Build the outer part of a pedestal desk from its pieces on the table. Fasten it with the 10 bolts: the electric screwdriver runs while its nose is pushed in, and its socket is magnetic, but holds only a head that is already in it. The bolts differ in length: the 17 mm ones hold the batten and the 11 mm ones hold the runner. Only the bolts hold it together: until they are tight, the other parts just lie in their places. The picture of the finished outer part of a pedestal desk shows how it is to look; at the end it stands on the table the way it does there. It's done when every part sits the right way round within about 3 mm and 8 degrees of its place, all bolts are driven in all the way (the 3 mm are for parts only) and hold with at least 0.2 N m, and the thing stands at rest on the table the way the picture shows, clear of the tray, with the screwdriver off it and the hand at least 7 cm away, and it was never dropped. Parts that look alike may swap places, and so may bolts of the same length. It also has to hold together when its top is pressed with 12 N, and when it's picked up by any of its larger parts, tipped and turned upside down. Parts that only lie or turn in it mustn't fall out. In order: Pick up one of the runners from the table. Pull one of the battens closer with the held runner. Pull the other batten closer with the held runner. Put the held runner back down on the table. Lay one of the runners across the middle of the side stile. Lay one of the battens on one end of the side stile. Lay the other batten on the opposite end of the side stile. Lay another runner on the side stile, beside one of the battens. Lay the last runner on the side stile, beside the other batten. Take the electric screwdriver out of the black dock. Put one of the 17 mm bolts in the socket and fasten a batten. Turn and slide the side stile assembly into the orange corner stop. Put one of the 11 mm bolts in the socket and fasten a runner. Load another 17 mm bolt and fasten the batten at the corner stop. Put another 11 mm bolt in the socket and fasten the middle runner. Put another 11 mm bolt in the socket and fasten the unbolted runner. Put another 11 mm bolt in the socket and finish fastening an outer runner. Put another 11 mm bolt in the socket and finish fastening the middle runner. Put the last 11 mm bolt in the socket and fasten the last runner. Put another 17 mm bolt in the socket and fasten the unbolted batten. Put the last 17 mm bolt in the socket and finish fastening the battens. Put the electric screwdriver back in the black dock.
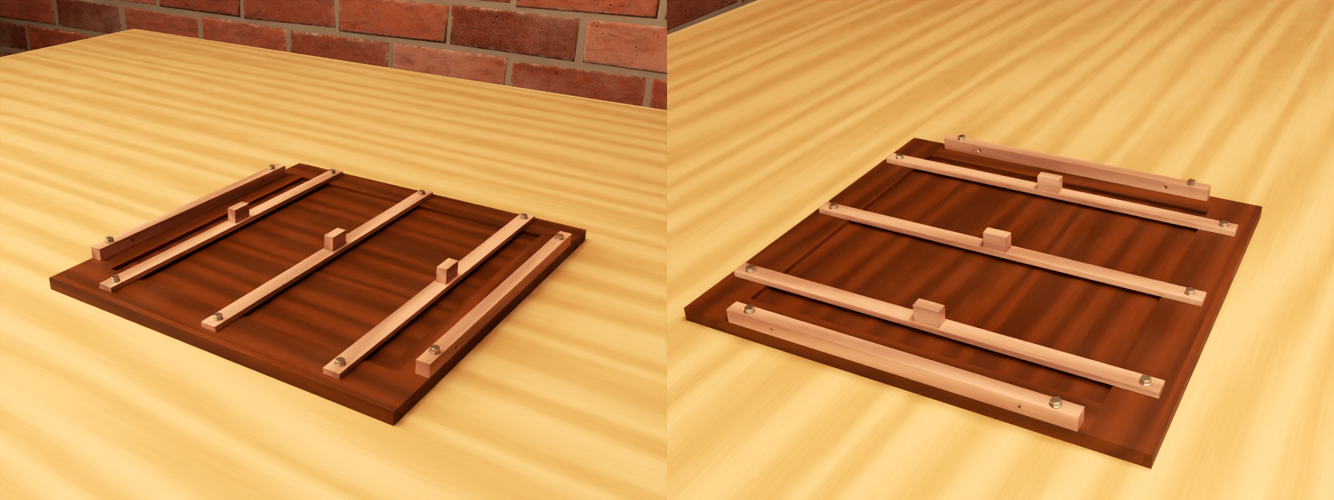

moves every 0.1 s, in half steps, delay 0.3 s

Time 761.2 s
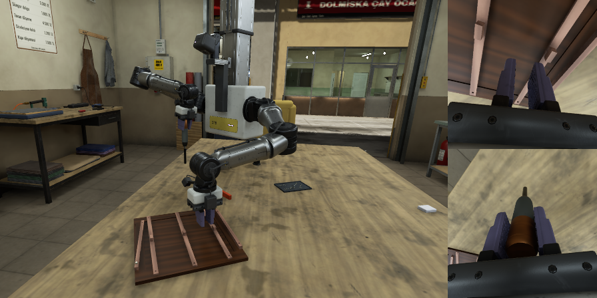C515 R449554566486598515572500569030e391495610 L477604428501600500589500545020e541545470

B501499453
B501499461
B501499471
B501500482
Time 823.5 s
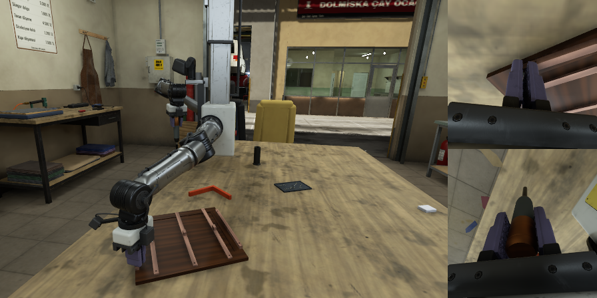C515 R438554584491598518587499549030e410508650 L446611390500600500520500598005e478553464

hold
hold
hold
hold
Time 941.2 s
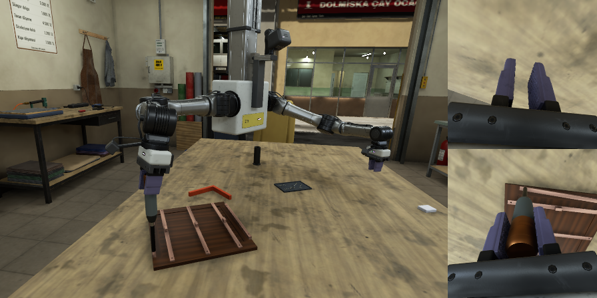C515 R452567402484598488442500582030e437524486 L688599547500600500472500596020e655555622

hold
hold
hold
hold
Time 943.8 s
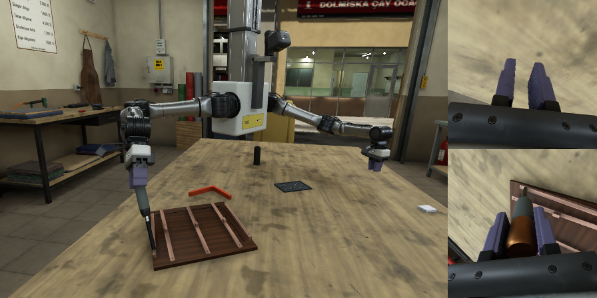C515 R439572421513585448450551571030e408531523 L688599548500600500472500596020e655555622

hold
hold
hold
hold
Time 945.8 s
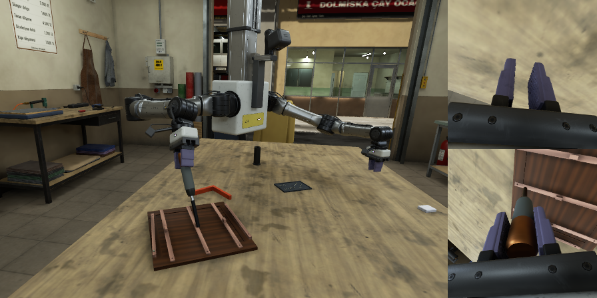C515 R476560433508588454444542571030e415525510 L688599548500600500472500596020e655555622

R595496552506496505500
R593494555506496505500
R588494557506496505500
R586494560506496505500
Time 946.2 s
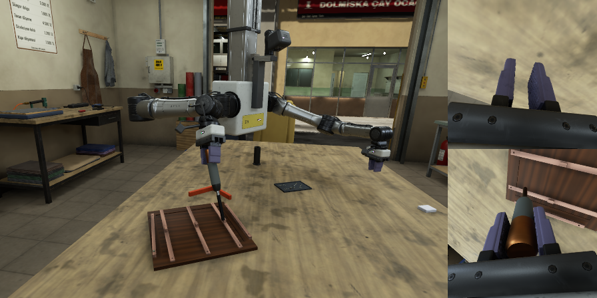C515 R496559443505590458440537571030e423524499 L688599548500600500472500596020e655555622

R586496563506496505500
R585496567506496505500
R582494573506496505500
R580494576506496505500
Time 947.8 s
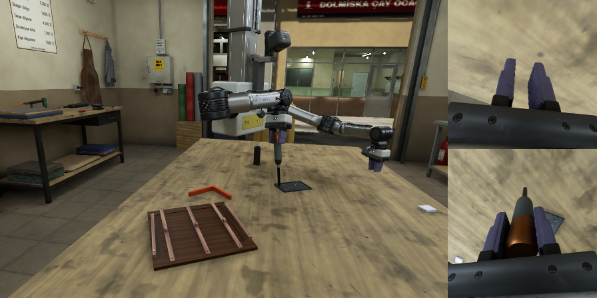C515 R557556506493596473428514568030e501512467 L688599548500600500472500596020e655555622

R544494598507496504500
R544494598507496504500
R543494599507496504500
R542494601507496504500
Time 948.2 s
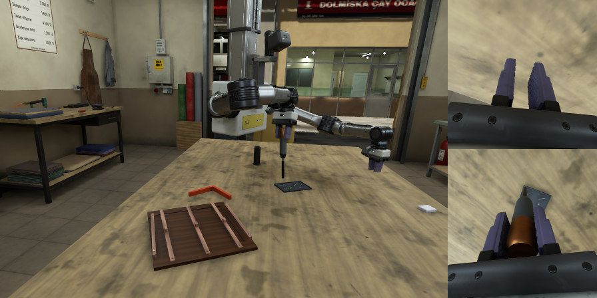C515 R567555526491597477427509567030e525507473 L688599548500600500472500596020e655556622

R536494596507496504500
R529496582506498502500
R522498565504498501500e557492545
R516500546504498501500
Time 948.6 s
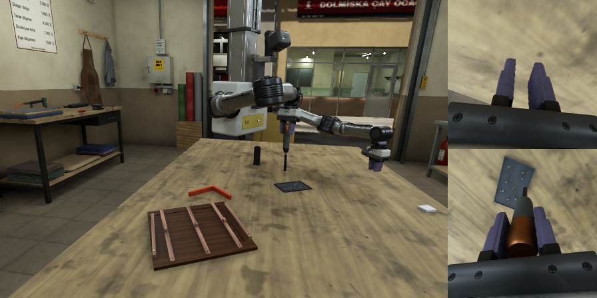C515 R576554547488598481424504565030e547505484 L688599548500600500472500596020e655556622

R509500529
R504498514501500501500
hold
hold
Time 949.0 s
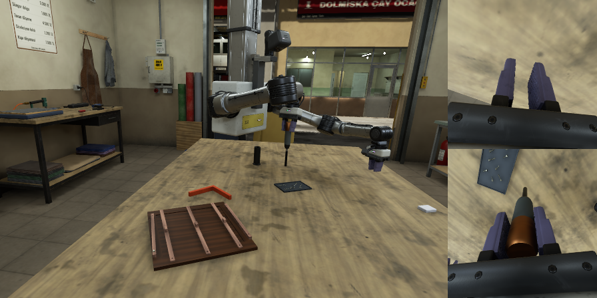C515 R580554559487598484424501564030e556504491 L688599548500600500472500596020e655555622

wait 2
B500500499
B499500492
B498499482
B497498469
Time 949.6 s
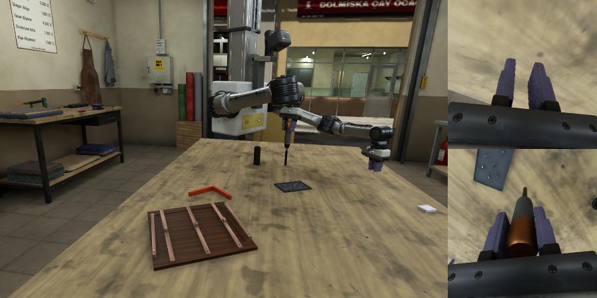C515 R580554560487598484424500565030e556504492 L688599548500600500472500596020e655555622

B496498457
B496497447
B495496438
B494496430
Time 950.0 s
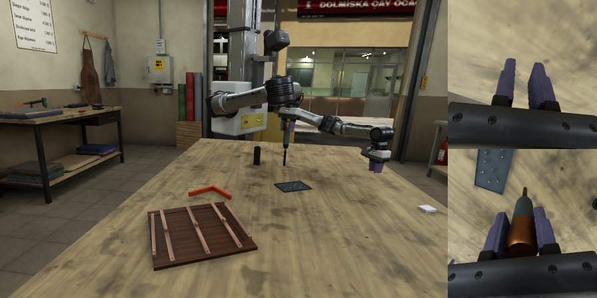C515 R576554557486598485428500569030e545504490 L683599538500600500478500597020e654555612

B494495424
B494494421
B494494418
B494493417
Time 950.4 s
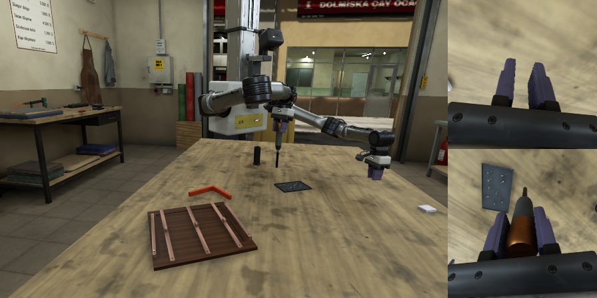C515 R563554549483598488442500581030e519504488 L664599510500600500496500600020e649555587

B495493419
B495493423
B496494428
B497494435
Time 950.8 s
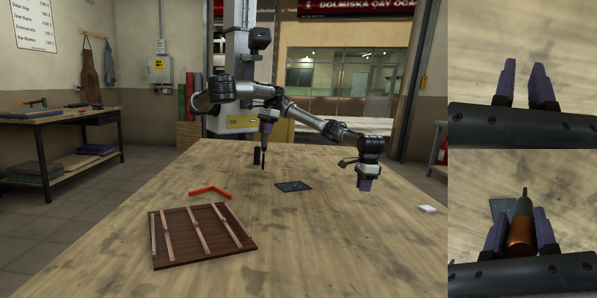C515 R543554541481598492462500593030e486504493 L633599480500600500519500598020e636555558

B498495443
B498495453
B499497463
B500498475
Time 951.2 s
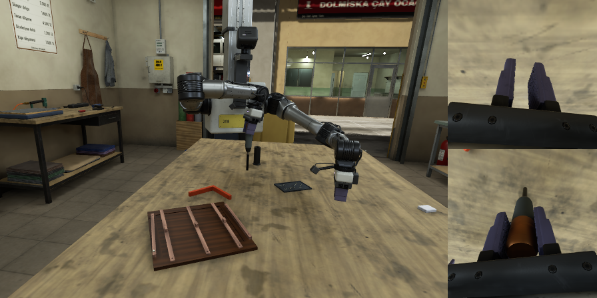C515 R525554538480598496482500598030e461504501 L601599460500600500539500592020e621555537

B500499488
B499499494
B499499488
R499500501 B500498476
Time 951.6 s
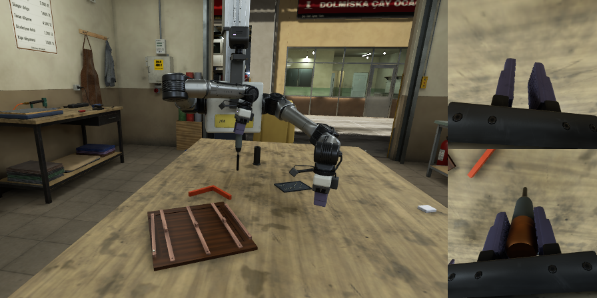C515 R516554538479598498491500600030e451504506 L584599453500600500547500588020e613555529

B500496463
B499495452
B498494442
B499493434
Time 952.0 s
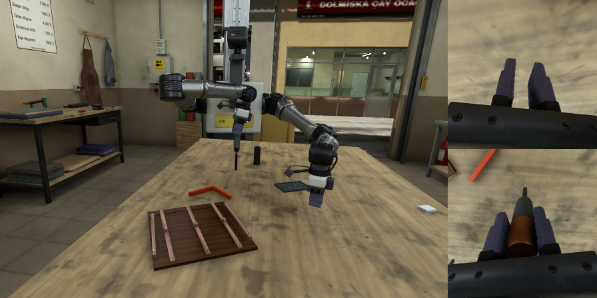C515 R513554538479598499496500600030e444504510 L577599450500600500551500586020e607555523

B499493428
B499492422
B500492419
B501491417
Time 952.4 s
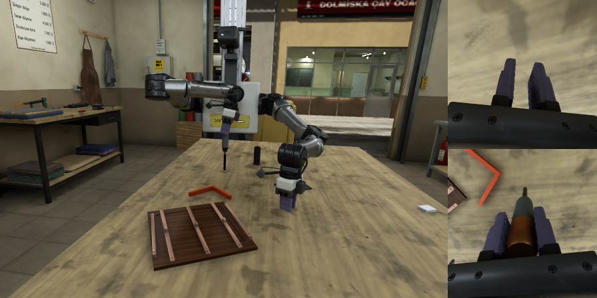C515 R497554540480598503513500599030e424504525 L546599442500600500565500576020e587555508

B501491418
B501492420
B502493424
B502493429
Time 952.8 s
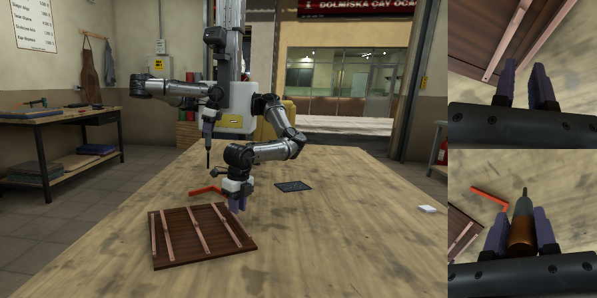C515 R477554545481598507536500593030e402504548 L501599439500600500581500558020e556555493

B502494436
B502495445
B502496456
B501497467
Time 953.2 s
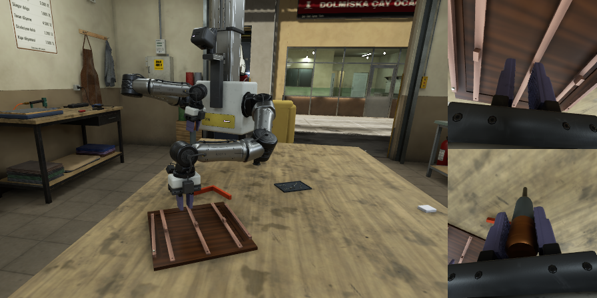C515 R460554553483598511555500584030e388504571 L461599444500600500592500540020e527555486

B501498478
hold
hold
hold
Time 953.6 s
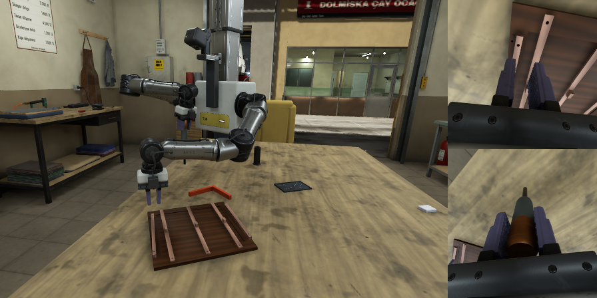C515 R451554559484598513564500577030e382504584 L439599451500600500596500529020e513555485

hold
hold
hold
hold
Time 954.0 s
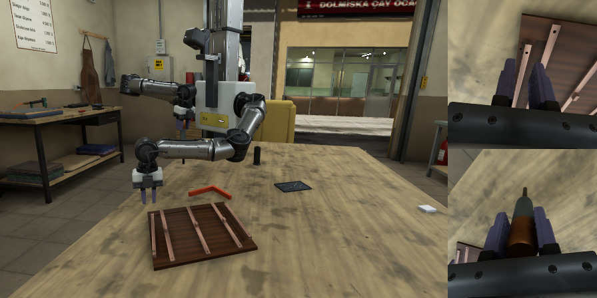C515 R451554560484598513565500576030e382504584 L438599451500600500596500528020e512555485

hold
hold
hold
hold
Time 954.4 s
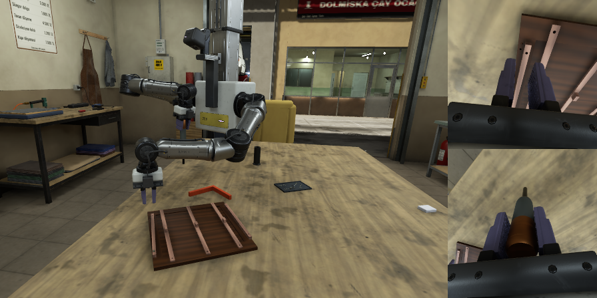C515 R450554560484598513565500576030e382504584 L438599452500600500596500528020e512555485

hold
L500502500
L503508500
L506516500
L510524498
L510526498
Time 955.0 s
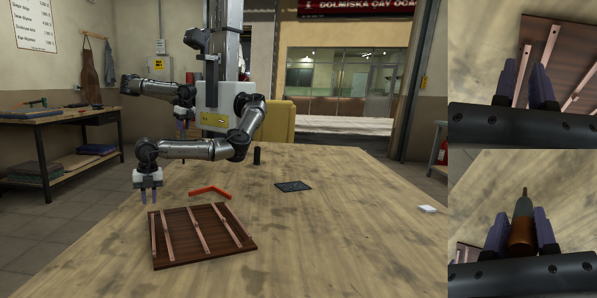C515 R450554560484598513565500576030e382504584 L438599452500600500596500528020e512556485

L507520498
L503512500
L503506500
hold
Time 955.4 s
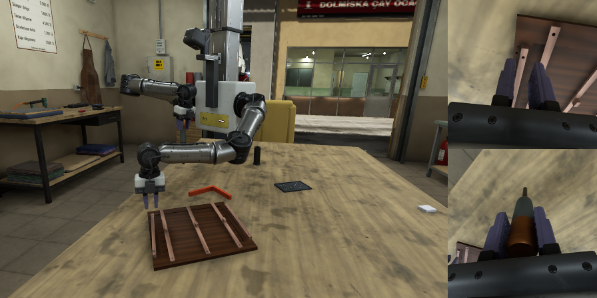C515 R451554560484598513565500576030e382504584 L439604451500600500596500528020e514558485

hold
hold
hold
hold
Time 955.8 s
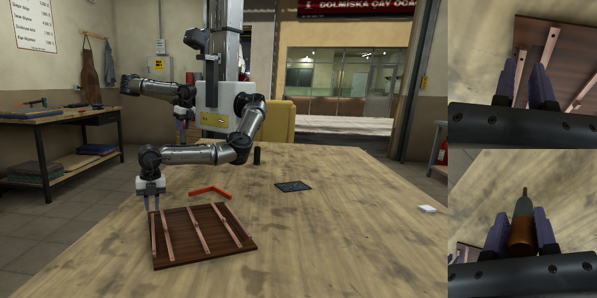C515 R450554560484598513565500576030e382504584 L440605451500600500596500528020e514558485

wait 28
L501504496
L502508489
L506514478
L507518468500498500500
L507522468
L506522476
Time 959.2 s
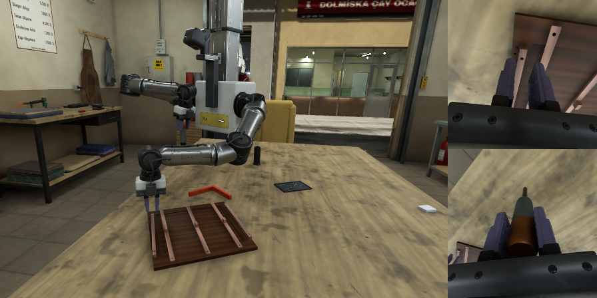C515 R450554560484598513565500576030e382504584 L440606450500600500596500528020e514558485

L503522487
L502522494
L501516499
L500510500
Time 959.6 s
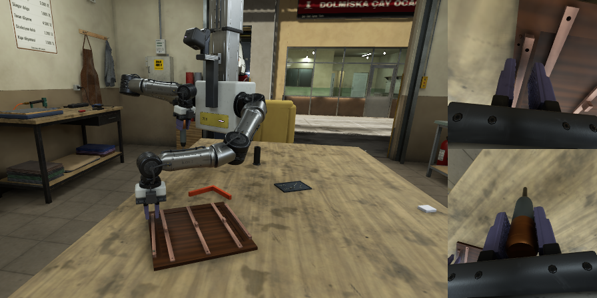C515 R450554560484598513565500576030e382504584 L441610444500600500596500529020e511559486

L499504499
L499502499
hold
hold
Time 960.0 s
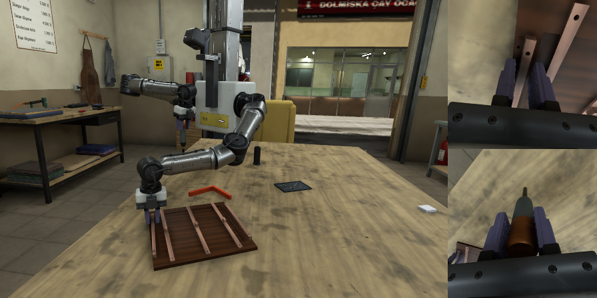C515 R450554560484598513565500576030e382504584 L442613444500600500596500529020e511560487

hold
L500500500500500500497
L500500500500500500508
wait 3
L500500500500500500497
hold
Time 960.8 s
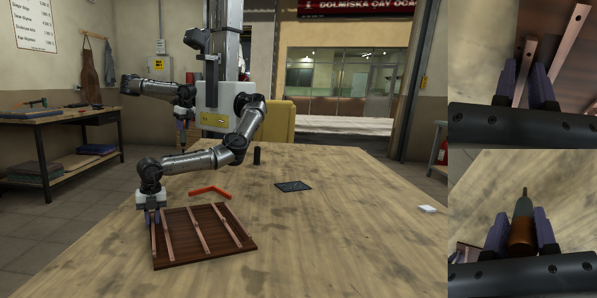C515 R450554560484598513565500576030e382504584 L442614444500600500596500529018e511560487

hold
L500500500500500500508
L500500500500500500497
hold
hold
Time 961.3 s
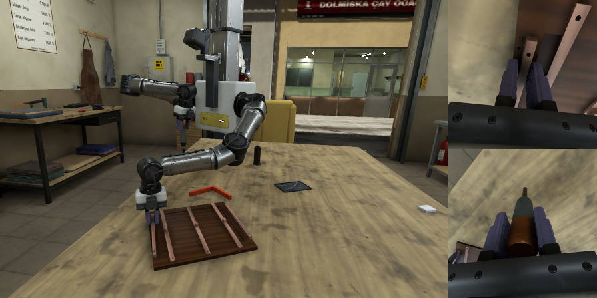C515 R450554560484598513565500576030e382504584 L442614444500600500596500529015e511560487

hold
L500500500500500500497
hold
L500500500500500500497
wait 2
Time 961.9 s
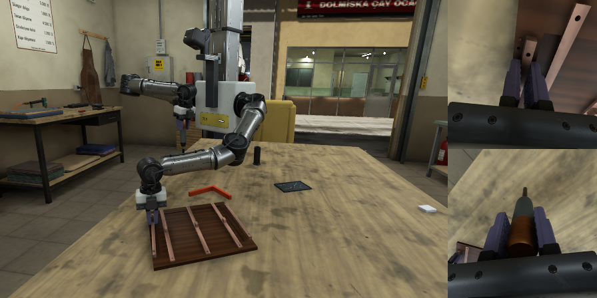C515 R450554560484598513565500576030e382504584 L442614444500600500596500529009e511560487

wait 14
L499498499
L499496499501498501500
L499494499504498501500
L500492500
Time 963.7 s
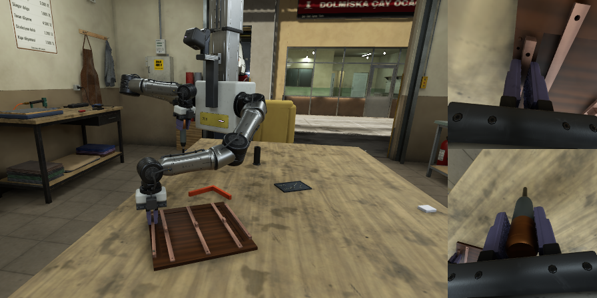C515 R450554560484598513565500576030e382504584 L442614444500600500596500528009e511560487

hold
hold
hold
hold
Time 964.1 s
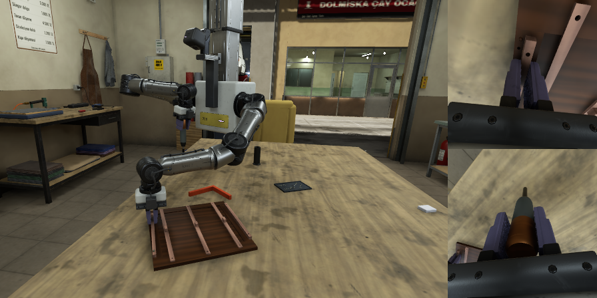C515 R450554560484598513565500576030e382504584 L442613444500600501596500528009e511559487

hold
hold
hold
hold
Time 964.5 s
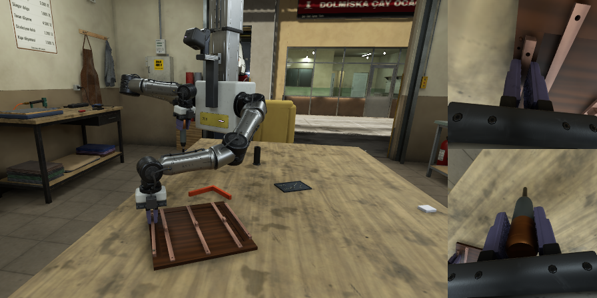C515 R450554560484598513565500576030e382504584 L442613444500600501596500528009e511559487

hold
hold
hold
hold
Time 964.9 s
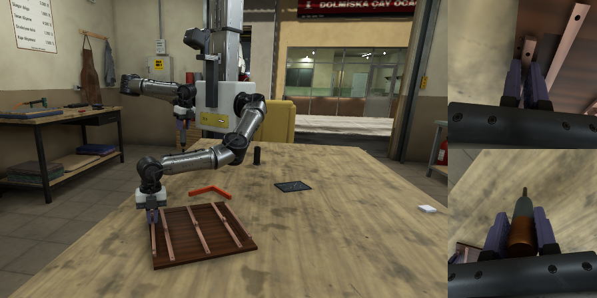C515 R450554560484598513565500576030e382504584 L442613444500600501596500528009e511559487

hold
hold
hold
hold
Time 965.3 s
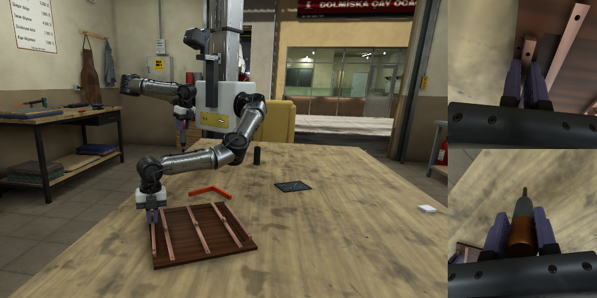C515 R450554560484598513565500576030e382504584 L442613444500600501596500528009e511559487

hold
hold
hold
hold
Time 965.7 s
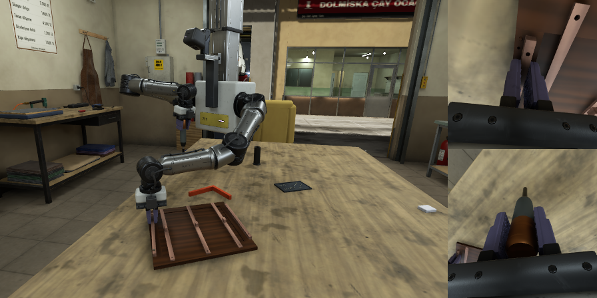C515 R450554560484598513565500576030e382504584 L442613444500600501596500528009e511559487

hold
hold
hold
hold
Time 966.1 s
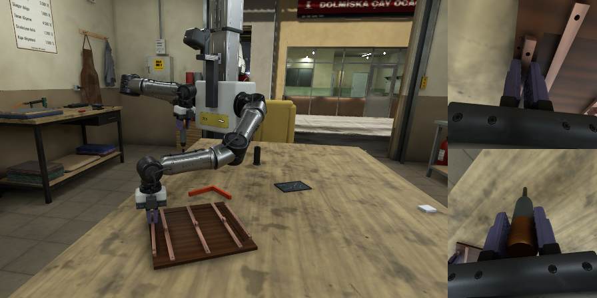C515 R450554560484598513565500576030e382504584 L442613444500600502596500528009e511559487

hold
hold
hold
hold
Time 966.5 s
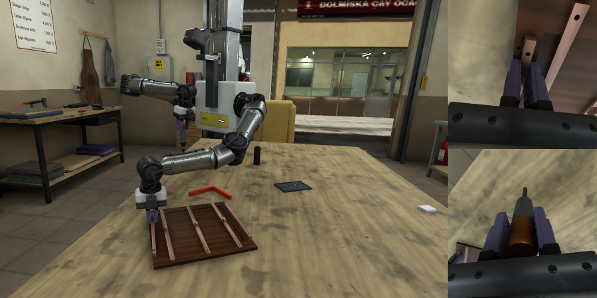C515 R450554560484598513565500576030e382504584 L442613444500600502596500528009e511559487

hold
hold
hold
hold
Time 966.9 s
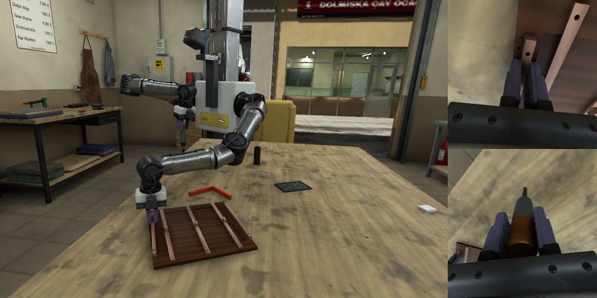C515 R450554560484598513565500576030e382504584 L442613444500600502596500528009e510559487

hold
hold
hold
hold
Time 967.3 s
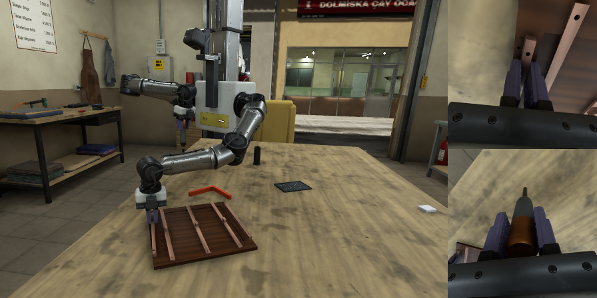C515 R450554560484598513565500576030e382504584 L442613444500600502596500528009e510559487

hold
hold
hold
L500500500
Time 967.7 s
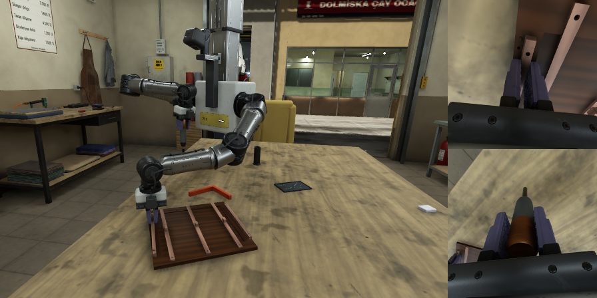C515 R450554560484598513565500576030e382504584 L442613444500600502596500528009e510559487

L500502500499500499500
L499504499497500500500
L499504499
L499502499497498500500
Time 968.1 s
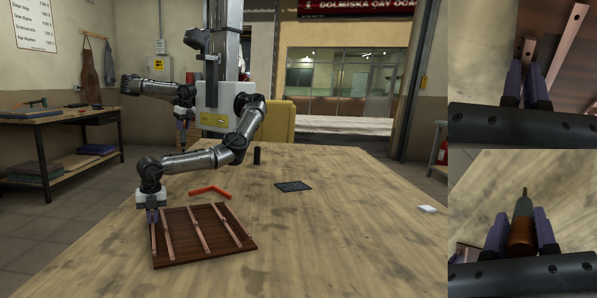C515 R450554560484598513565500576030e382504584 L442613444500600502596500528009e510560487

L499502499496498499511
L500502500499500499500
hold
hold
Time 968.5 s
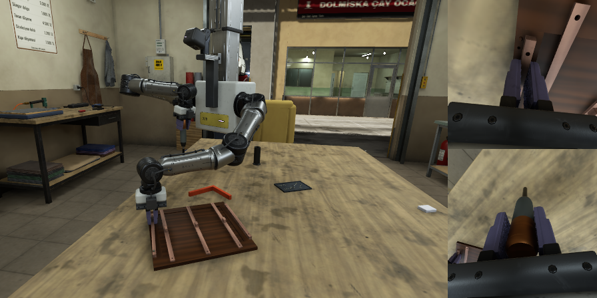C515 R451554560484598513565500576030e382504584 L442613444500600501596500528009e511560487

hold
hold
hold
hold
